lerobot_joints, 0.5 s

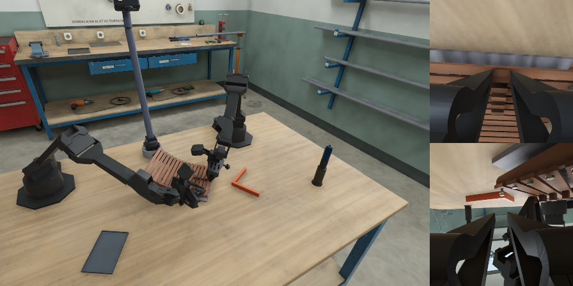R joints 42 48 67 79 52 -105, 425 74 75, -16 91 -39, -99 -17 0, 13. L joints 41 21 96 16 63 -96, 351 147 49, -16 -19 -97, 77 -64 0, 17. Camera 1048 -253 751, -72 43 -54, 49 87 4
{"right_j1.pos": 42.2, "right_j2.pos": 48.4, "right_j3.pos": 66.7, "right_j4.pos": 79.2, "right_j5.pos": 52.1, "right_j6.pos": -104.7, "right_grip.pos": 20, "left_j1.pos": 41.2, "left_j2.pos": 21.3, "left_j3.pos": 96.4, "left_j4.pos": 16.3, "left_j5.pos": 62.7, "left_j6.pos": -96.0, "left_grip.pos": 26}

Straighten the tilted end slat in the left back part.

{"right_j1.pos": 42.2, "right_j2.pos": 48.4, "right_j3.pos": 66.7, "right_j4.pos": 79.2, "right_j5.pos": 52.1, "right_j6.pos": -104.7, "right_grip.pos": 20, "left_j1.pos": 41.2, "left_j2.pos": 21.3, "left_j3.pos": 96.4, "left_j4.pos": 16.3, "left_j5.pos": 62.7, "left_j6.pos": -95.9, "left_grip.pos": 10}
